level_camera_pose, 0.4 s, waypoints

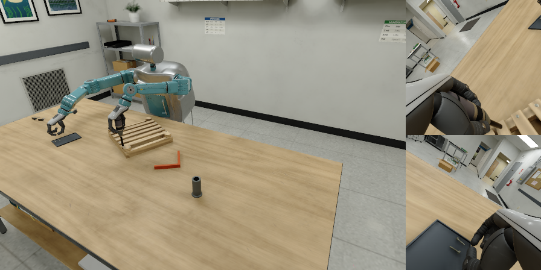R -917 732 1327, 0 97 -22, -72 -15 -68, 0, tips 17 37 106, 18 57 108, 6 43 74. L -460 608 1161, 4 100 3, 71 -5 70, 26, tips 19 -24 124, 23 -64 124, 6 -66 123. Base. Camera 761, -1 49 87, 100 2 0
R271683582500597478428485432000t500500500i500500500m500500500 L385652540504600503571495570026t500500500i500500500m500500500 B500500500

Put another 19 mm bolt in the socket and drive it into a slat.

R271683581500597478428485432000m500501500 L385651540504600502569496573011t501463484i499511496m500511496
